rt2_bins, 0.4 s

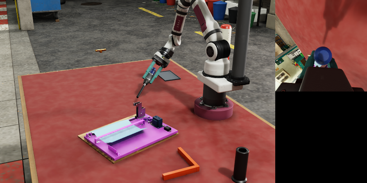R 214 -257 861, 70 27 -66, -71 38 -59, 30. Camera 795 1218 1456, -31 -87 -38, -94 34 -2

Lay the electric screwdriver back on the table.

0 102 111 111 184 134 55 255
